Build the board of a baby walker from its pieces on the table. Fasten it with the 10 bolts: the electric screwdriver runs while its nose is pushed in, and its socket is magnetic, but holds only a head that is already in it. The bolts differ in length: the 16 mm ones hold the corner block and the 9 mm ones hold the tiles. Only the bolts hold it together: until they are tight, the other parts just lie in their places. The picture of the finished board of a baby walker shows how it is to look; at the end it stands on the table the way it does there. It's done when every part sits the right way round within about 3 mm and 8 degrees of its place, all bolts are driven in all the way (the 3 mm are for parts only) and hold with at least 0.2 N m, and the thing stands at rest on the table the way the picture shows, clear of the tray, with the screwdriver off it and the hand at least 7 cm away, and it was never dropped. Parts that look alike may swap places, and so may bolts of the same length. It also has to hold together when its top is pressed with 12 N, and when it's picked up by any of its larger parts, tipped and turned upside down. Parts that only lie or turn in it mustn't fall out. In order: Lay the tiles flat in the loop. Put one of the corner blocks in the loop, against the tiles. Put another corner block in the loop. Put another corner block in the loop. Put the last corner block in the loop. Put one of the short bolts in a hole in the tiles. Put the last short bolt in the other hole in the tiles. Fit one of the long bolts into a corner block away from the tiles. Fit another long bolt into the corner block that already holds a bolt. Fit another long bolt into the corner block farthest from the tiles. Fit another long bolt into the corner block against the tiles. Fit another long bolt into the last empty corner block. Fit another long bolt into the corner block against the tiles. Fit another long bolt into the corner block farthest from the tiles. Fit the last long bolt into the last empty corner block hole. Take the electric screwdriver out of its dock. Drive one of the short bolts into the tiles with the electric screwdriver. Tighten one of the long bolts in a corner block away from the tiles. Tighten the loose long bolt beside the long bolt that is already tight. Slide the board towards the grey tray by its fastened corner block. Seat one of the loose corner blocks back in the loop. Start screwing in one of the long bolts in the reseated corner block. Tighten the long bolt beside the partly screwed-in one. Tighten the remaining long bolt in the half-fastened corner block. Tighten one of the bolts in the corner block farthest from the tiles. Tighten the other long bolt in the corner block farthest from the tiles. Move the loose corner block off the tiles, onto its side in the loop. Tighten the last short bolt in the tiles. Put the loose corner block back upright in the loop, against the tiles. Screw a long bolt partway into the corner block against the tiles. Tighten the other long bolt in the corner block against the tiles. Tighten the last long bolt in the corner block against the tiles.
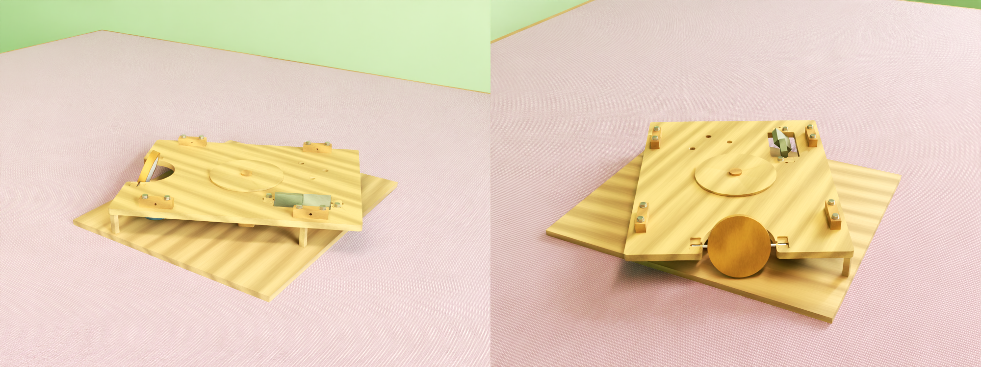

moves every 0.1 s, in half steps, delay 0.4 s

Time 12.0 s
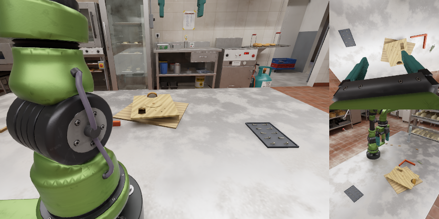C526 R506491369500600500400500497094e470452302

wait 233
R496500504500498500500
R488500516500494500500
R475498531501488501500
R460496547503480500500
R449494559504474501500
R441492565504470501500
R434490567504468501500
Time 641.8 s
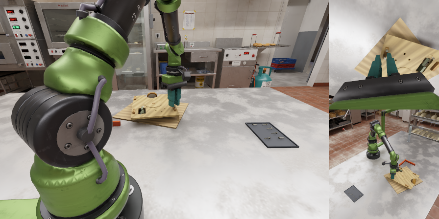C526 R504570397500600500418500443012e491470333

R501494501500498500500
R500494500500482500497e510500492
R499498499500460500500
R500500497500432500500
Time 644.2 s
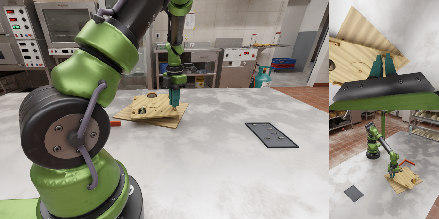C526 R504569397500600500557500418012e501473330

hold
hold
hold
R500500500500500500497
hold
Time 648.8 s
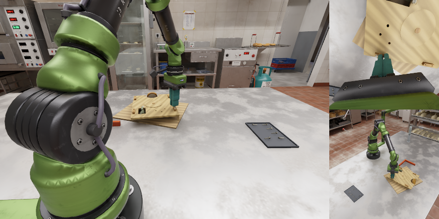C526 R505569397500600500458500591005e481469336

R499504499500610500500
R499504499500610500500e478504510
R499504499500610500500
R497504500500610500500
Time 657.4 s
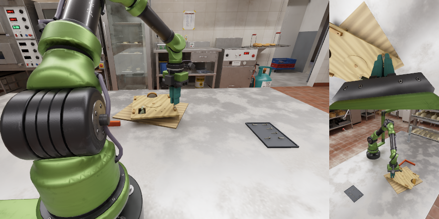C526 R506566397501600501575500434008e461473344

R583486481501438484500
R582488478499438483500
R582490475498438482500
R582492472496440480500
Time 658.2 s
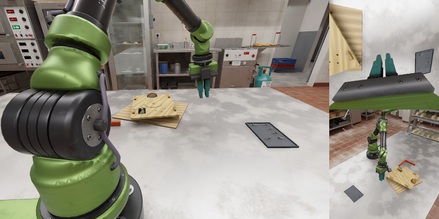C526 R536557390516598509599484505013e474468337

R575502460483444480500
R572504457482446478500
R571510454479448478500
R570514450476448478500
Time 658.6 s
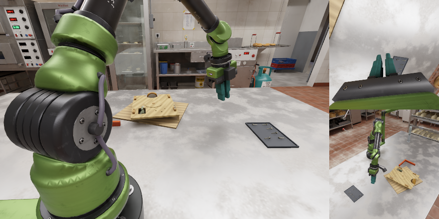C526 R553557383527596511583471548013e482468334

R567514447474450481500
R562514443474450481500
R562522440471452482500
R562530438469454483500
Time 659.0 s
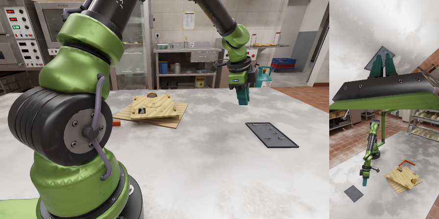C526 R569559374537592510553470580013e489468331

R554534444471460484500
R544534451477468487500
R530528467484478491500
R519518479488486495500
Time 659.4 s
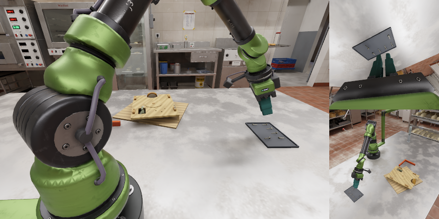C526 R583563362546588507517484597013e497470328

R508508491
R504502496
hold
hold
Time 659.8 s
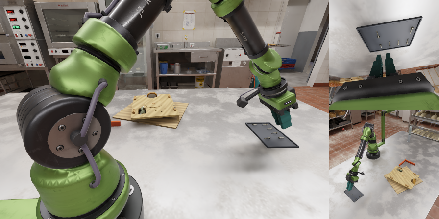C526 R591569353552585504494499600013e503473327

hold
hold
hold
hold
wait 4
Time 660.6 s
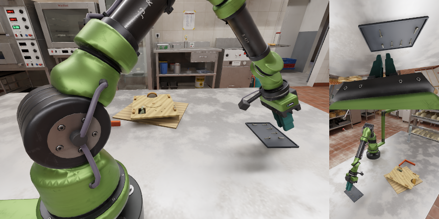C526 R592570352553585503493500600013e504474327

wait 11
R500502500
R500508500
R500516500
R503526500
R503532500
R500526500
R500516500
R500508500
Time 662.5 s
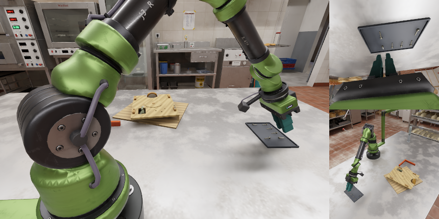C526 R592572352553585503493500600013e504475328

hold
hold
R500500500
hold
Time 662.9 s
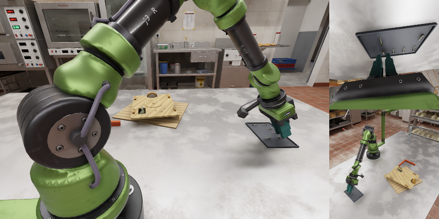C526 R592577352553585503493500600013e506478330

hold
R500502500
R501504499
R500508497
R499508499
R499510501
R501510501
R501510501
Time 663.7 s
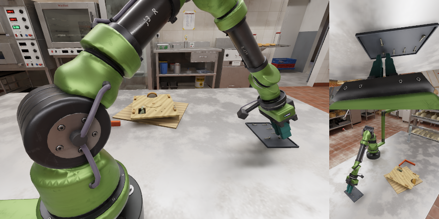C526 R592578352553585503493500600013e507478330

R500510500
R500500500
hold
hold
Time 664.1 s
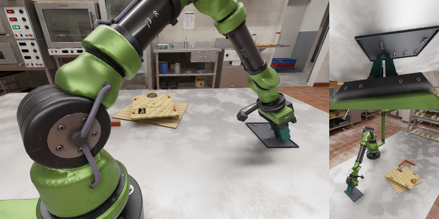C526 R592579352553585504493500600013e507479331

hold
hold
hold
hold
R500500500500500500495
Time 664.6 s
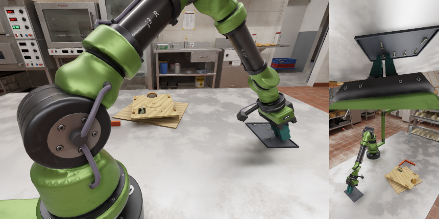C526 R592579352553585503493500600013e507479331

hold
hold
R500500500500500500504
hold
R500500500500500500497
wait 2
R500500500500500500504
hold
R500500500500500500504
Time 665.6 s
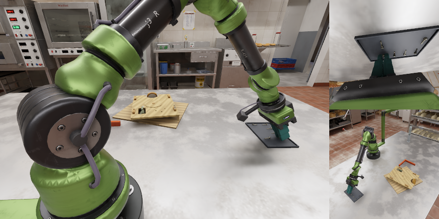C526 R592579352553585503493500600007e507479331

hold
hold
hold
hold
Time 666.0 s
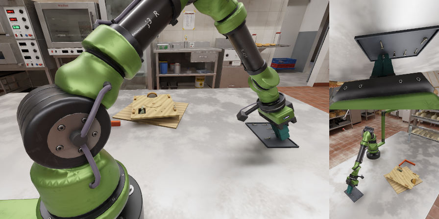C526 R592579352553585503493500600006e507479331

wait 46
R500496500
R500490500
R499480504503500500500
R496470510504500501500
R488460525510502507500
R479452538516504509500
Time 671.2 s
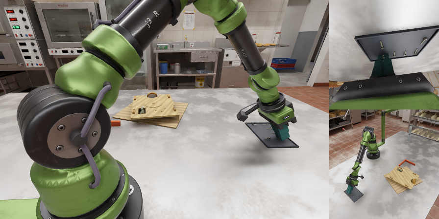C526 R592579352553585503493500600006e507479331

R469452552523506513500
R461456567528506517500
R454466574529506521500
R448476577529506524500
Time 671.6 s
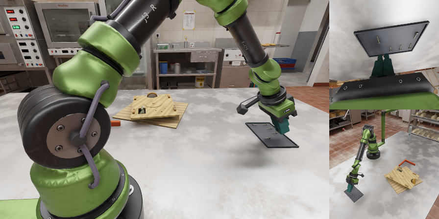C526 R591573354551586507494496600006e506475328

R445484575528508528500e502496491
R443486575527508530500
R440490572526506531500e497502506
R438490565523506531500
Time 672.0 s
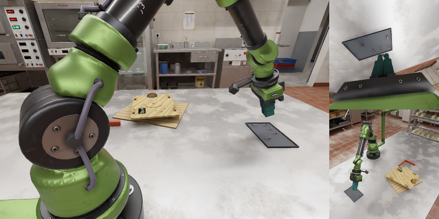C526 R583564368541589521500477597006e504470322

R435492563520508534500
R435492563519508536500
R435496563516508536500
R432500560512508538500
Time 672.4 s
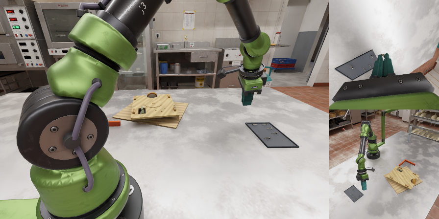C526 R571561383524590537512460591006e504470321

R428504559510506539500
R426504557508506539500
R425506553505506539500
R425506550503504541500
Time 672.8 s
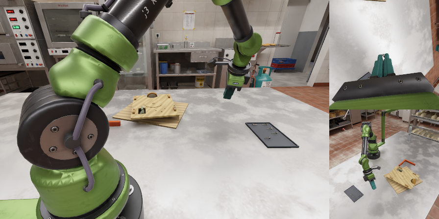C526 R557559396503588548529454584006e505472323

R421508545499504543500
R418508542496504543500
R415510539493504540500
R413514537492502541500
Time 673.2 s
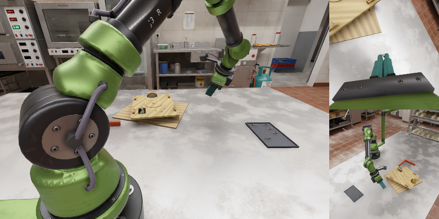C526 R541560409481583553545460580006e507476327

R415516534490500537500
R426516530490500534500
R443510524491500527500
R464506516495502517500
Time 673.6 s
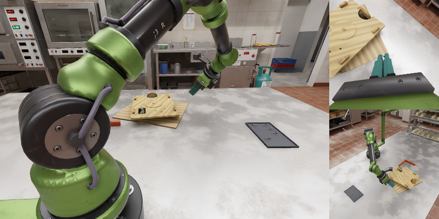C526 R524562418458575552558478579006e508482333

R482504508498500509500
R493504502
hold
hold
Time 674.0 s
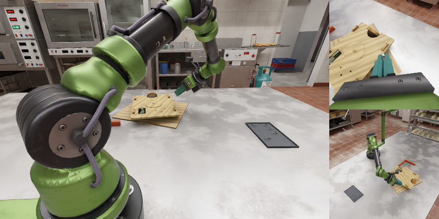C526 R508565424440565547561499579006e508489339

hold
hold
hold
hold
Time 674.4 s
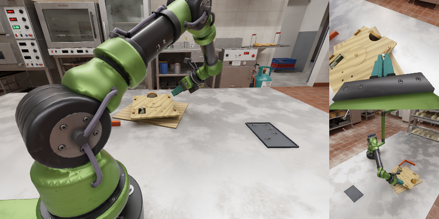C526 R505566425438563546561502579006e508490340

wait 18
R497500503
R495502506
R493504507
R493504507
R492502506
R492502506
R490502508
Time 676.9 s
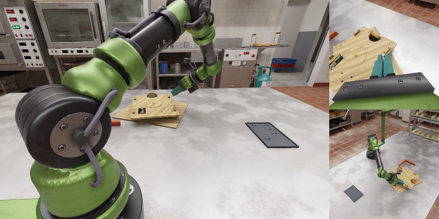C526 R505566426438564546561502579006e508490341

R490504508
R492504506
R492504506
R492504506
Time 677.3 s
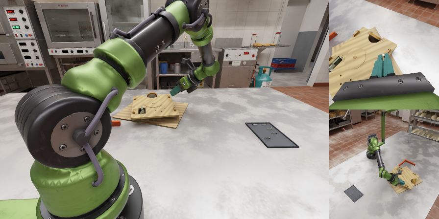C526 R504567427438564546561502579006e507491342

R496506504
R499506501
R500506500
hold
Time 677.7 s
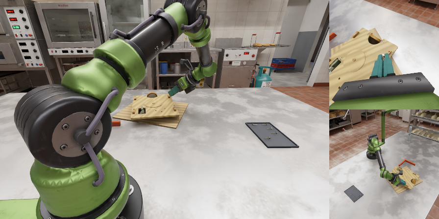C526 R501568429438564546561502579006e506492343

R500502500
R500502500
R500504500
R501504501
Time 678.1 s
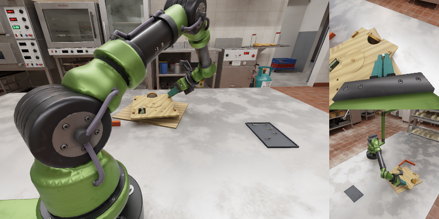C526 R501569429438564546561502579006e506492343

R501504501
R500504500
R500504500
R500504500
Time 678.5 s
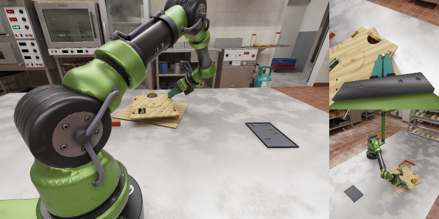C526 R501569429438564546561502579006e506493343

R500504500
hold
hold
hold
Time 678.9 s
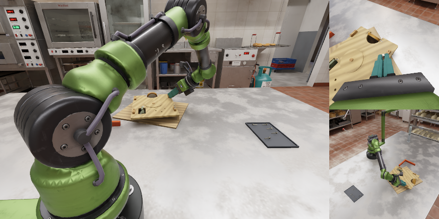C526 R501570429438564546561502579006e507493344

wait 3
R500500500500500500514
R499500499500500500505
hold
R500500500
hold
R500500500500500500493
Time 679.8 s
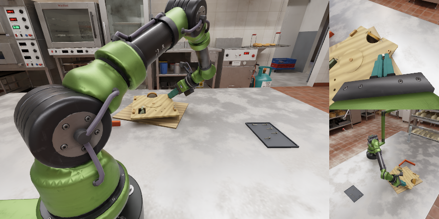C526 R501571429438564546561502579006e507494344

R500500500
hold
hold
hold
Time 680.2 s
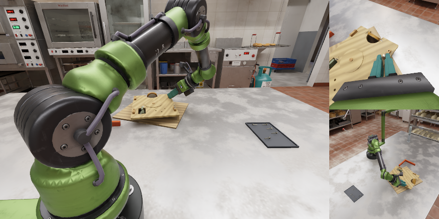C526 R501571429438564546561502579011e507493344

hold
hold
hold
R500500500500500500503
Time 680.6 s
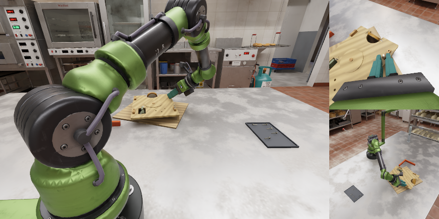C526 R501571429438564546561502579013e507493344

hold
hold
hold
R500500500500500500495
